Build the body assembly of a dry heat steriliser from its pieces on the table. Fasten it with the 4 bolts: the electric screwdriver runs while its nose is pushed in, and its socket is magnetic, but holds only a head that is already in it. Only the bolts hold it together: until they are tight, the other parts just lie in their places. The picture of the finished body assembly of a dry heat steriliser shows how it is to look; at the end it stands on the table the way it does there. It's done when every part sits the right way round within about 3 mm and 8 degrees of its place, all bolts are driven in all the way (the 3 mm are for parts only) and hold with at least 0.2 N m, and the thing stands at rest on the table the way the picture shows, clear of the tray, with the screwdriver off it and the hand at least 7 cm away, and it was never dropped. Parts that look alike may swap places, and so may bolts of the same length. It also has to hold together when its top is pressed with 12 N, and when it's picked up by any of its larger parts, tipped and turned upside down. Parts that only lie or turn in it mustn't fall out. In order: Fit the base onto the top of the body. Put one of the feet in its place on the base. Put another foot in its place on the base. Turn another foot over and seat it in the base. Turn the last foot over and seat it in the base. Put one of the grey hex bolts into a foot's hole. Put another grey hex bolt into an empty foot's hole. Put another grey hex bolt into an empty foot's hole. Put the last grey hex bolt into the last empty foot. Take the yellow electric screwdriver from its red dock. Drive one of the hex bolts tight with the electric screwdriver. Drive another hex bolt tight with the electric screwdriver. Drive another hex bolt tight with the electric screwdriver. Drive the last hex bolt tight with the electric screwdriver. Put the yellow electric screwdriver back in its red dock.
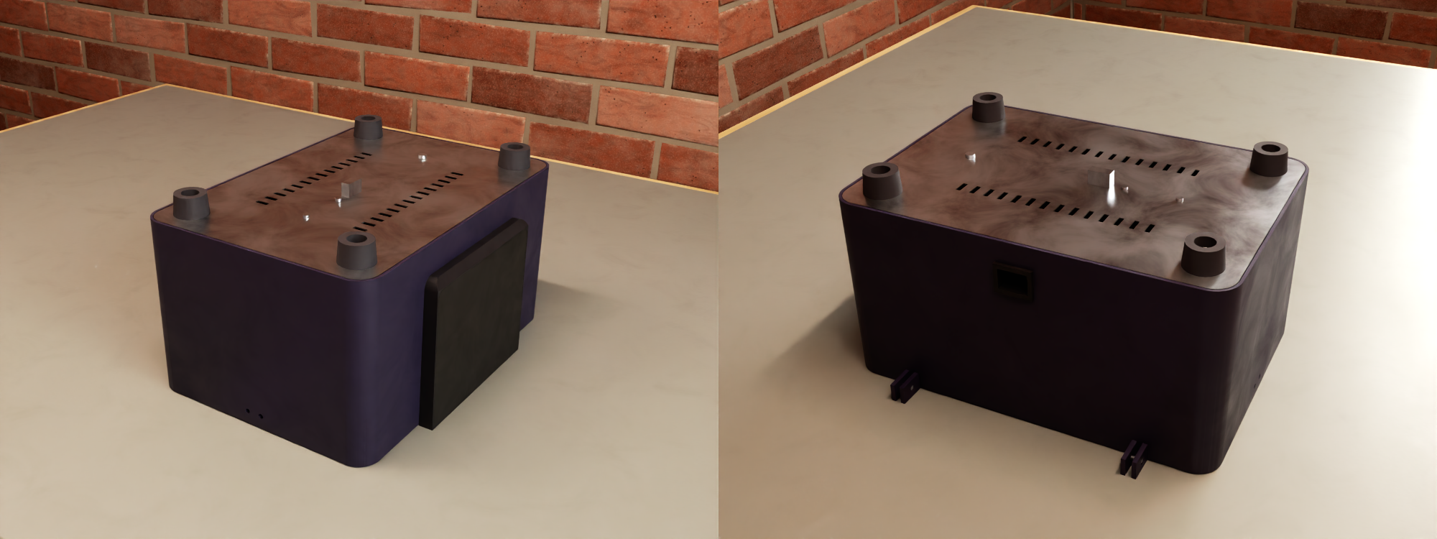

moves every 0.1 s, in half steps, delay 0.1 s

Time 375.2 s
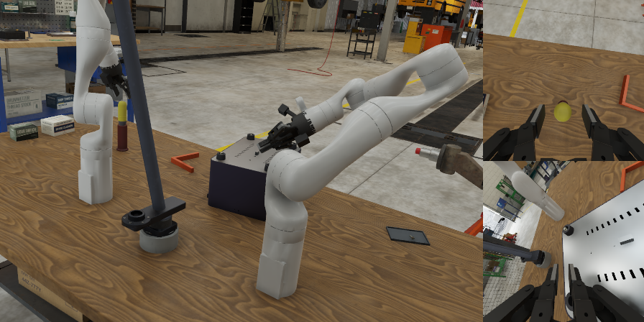C520 R529599559417555490538568563015e616521498 L394596673523587545590499456057e400479580

R538504491472522486500
R536504492472522486500
R536508492472524486500e482474487
R536510492472524486500
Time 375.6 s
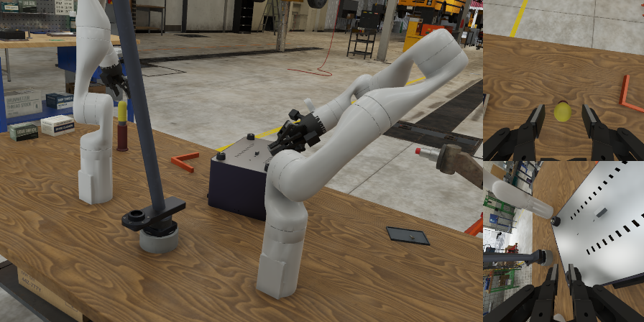C520 R537600558421561491553574540015e612514495 L394596673523587545590499456057e400479580

R538512491472524486500
R536512492474524487500
R538514491474524487500
R539516492474526487500
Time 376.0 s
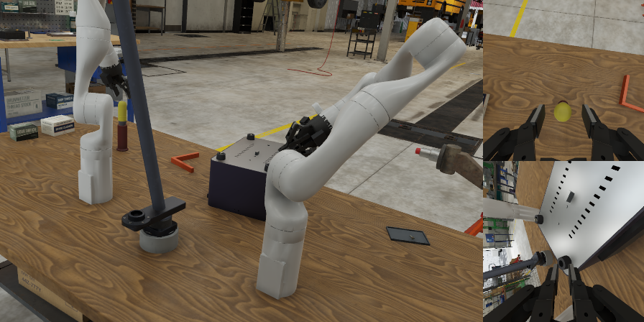C520 R545603555426566492565575514015e608509493 L394596673523587545590499456057e400479580

R538514493475526486500
R539512492475526486500
R539512492477526487500
R539516492477526487500
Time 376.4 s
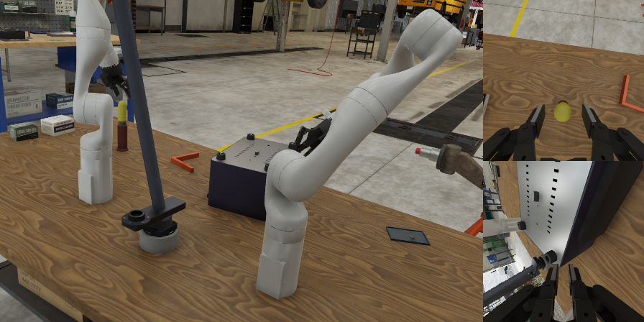C520 R553606554430572493572569487015e604505492 L394596673523587545590499456057e400479580

R536516492477528487500
R536514492477528487500
R539512489477528487500
R539512489477530487500
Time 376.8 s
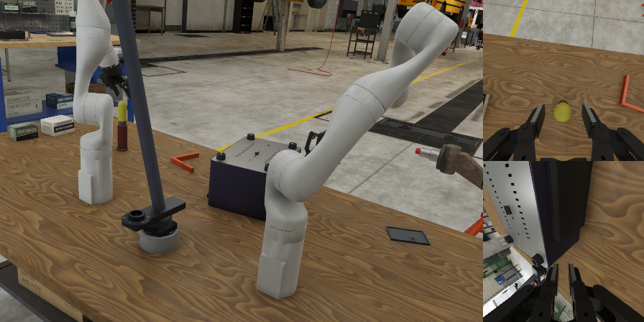C520 R562609552435576494572558461015e600502493 L394596673523587545590499456057e400479580

R538512491478530489500
R538514491479530487500
R538514491479530487500
R538512491479530487500
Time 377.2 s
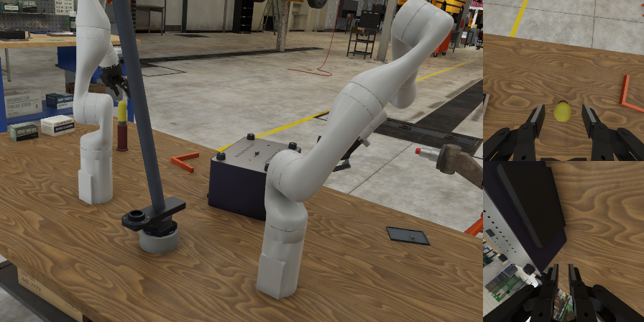C520 R570612549441581496565544438015e597500493 L394596673523587545590499456057e400479580

R538514491481530488500
R538514491481532488500
R536516492481532488500
R538514493482532487500
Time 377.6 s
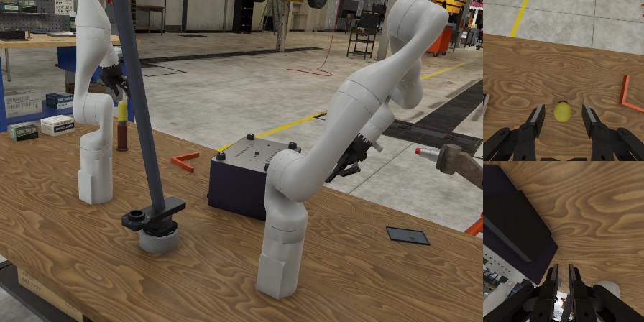C520 R578615547446584497551529419015e594498493 L394596673523587545590499456057e400479580

R539514492484532488500
R541512490484532488500
R539514492484534488500
R539512492485534490500
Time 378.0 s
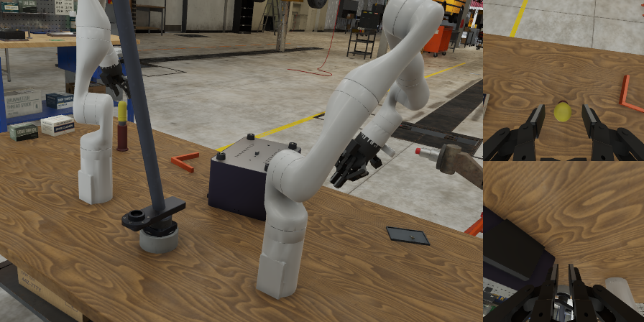C520 R586618545453588498531515406015e592497494 L394596673523587545590499456057e400479580

R538514491485534490500
R538512491485534490500
R535510491485534490500e496498502
R538512491485534490500
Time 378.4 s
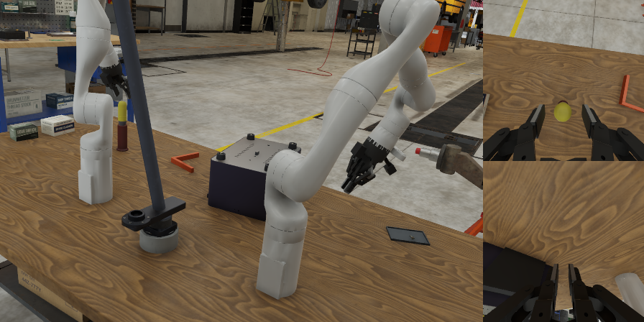C520 R594620543458591499507502400015e591497495 L394596673523587545590499456057e400479580

R538514491488534489500
R538514491488536489500
R538512491488536489500
R539512492490536491500
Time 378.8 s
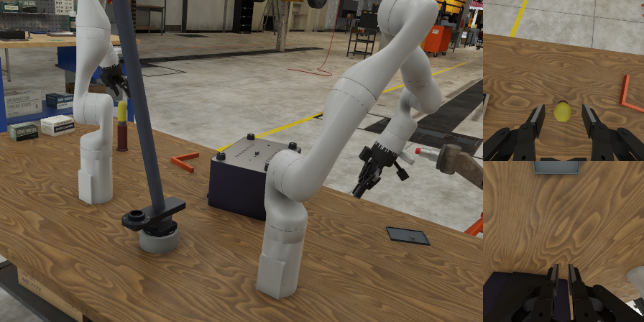C520 R602623541465594501481494402015e590496496 L394596673523587545590499456057e400479580

R539512489490536491500
R536512492490536491500
R535512494490536491500
R538512493492536491500
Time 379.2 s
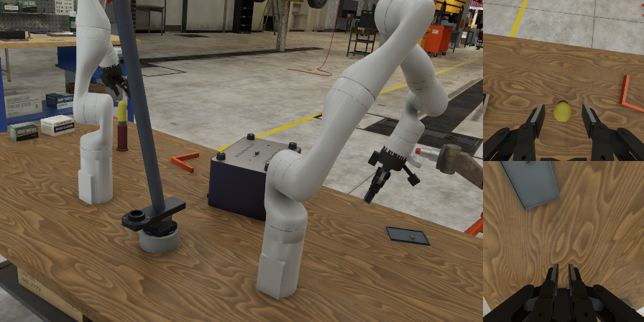C520 R610625539471596502455488411015e589497498 L394596673523587545590499456057e400479580

R539514492492536491500
R538514491492536491500
R538514491494536492500
R538512491495538490500
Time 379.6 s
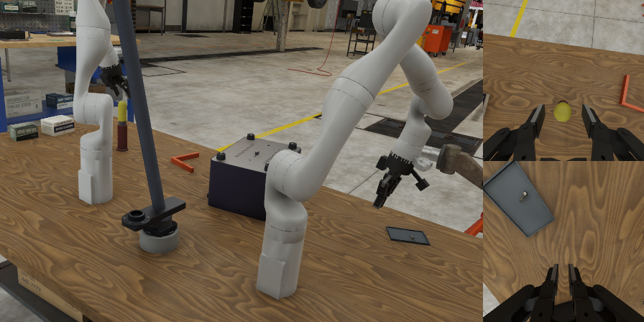C520 R618628537478597503433487427015e589497500 L394596673523587545590499456057e400479580

R538514491495538490500
R536512492494538492500
R539512492495538493500
R539512492497536492500
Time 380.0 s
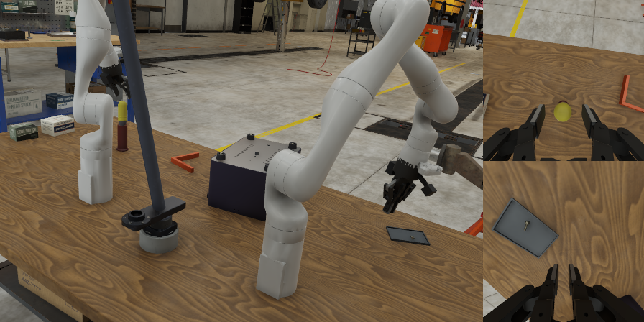C520 R625631535484599504415489449015e589498502 L394596673523587545590499456057e400479580

R539512489497536492500
R538512491497538492500
R539512489499538492500
R538514491499538492500
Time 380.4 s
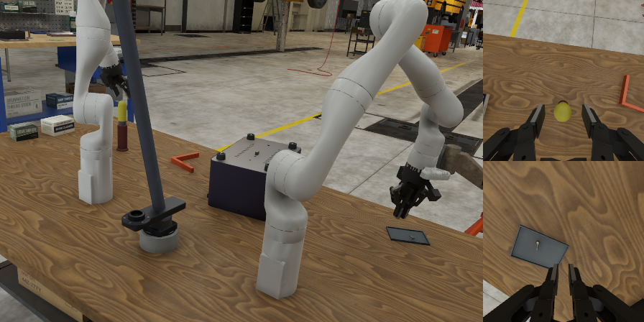C520 R634633532491599506404493475015e589499504 L394596673523587545590499456057e400479580

R536516492501538493500
R535516494501536493500
R534518492501532493500e512510505
R527524494501526496500
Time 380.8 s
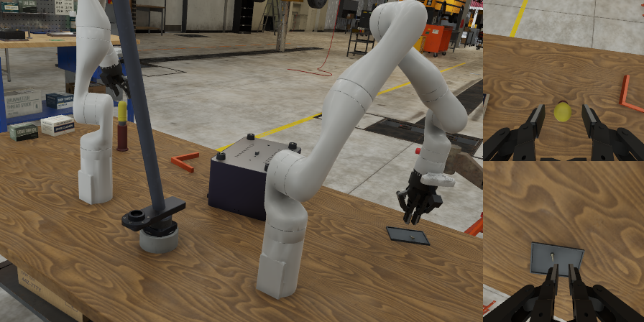C520 R641637531498600507400498501015e591501506 L394596673523587545590499456057e400479580

R518524495500518497500
hold
R501502501501502499500
hold
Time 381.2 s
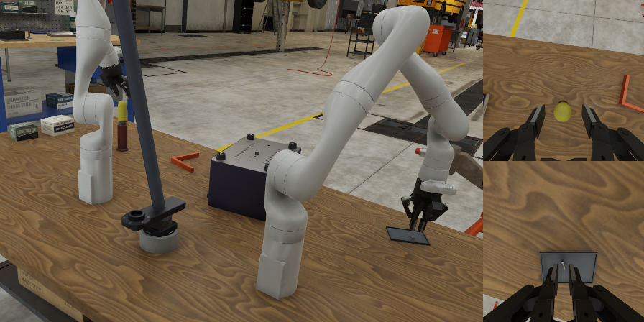C520 R644640530500600508401500512015e593503507 L394596673523587545590499456057e400479580

hold
R500498500
R500508500
R503520500499502499500
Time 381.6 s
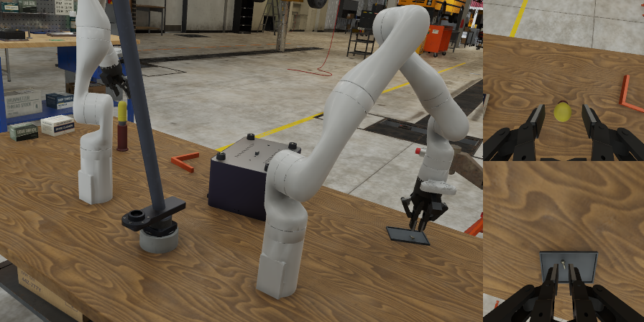C520 R644641530501600508401500512015e593503507 L394596673523587545590499456057e400479580

R503526500
R501520501500502500500
hold
R501504499
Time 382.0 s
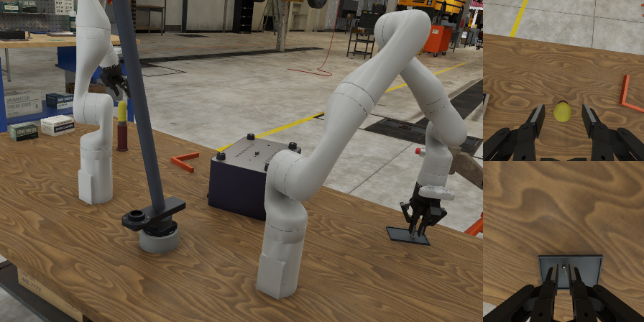C520 R645645530501600508401500514015e595506509 L394596673523587545590499456057e400479580

R500500500
hold
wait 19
R500502500
R500504500
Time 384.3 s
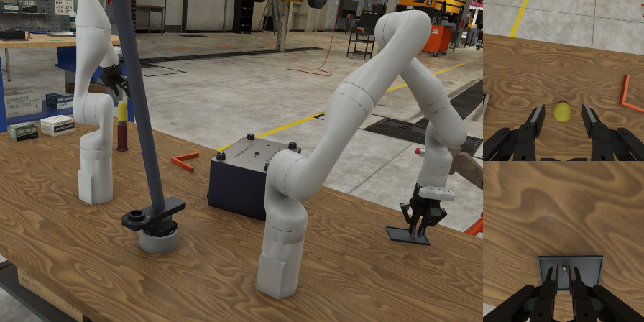C520 R645645530501600508401500514015e595505509 L394596673523587545590499456057e400479580

R499508501
R497510503
R497512503
R499514501
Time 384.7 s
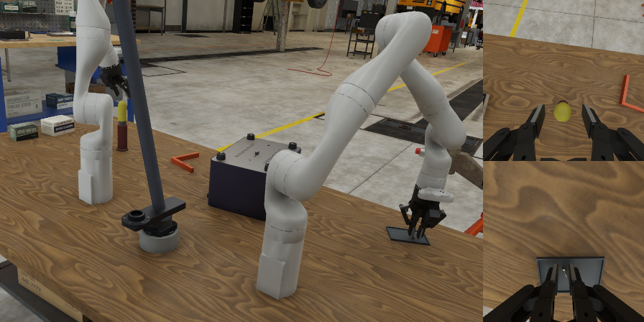C520 R644647530501600508401500514015e596506509 L394596673523587545590499456057e400479580

R500514500
R501510499
R500508500
R499508499500500500493
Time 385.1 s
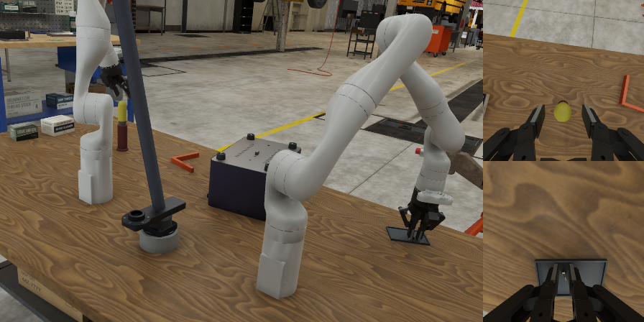C520 R645648530502600508401500514015e596507510 L394596673523587545590499456057e400479580

hold
hold
R496508499499500501497
hold
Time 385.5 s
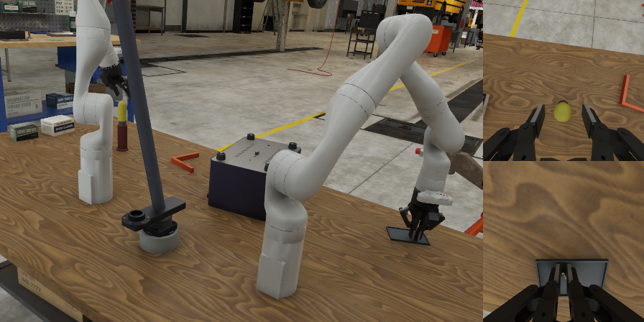C520 R645648530502600508401501514007e596507510 L394596673523587545590499456057e400479580

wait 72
R499506499
R499504499
R499502499
hold
R500500500
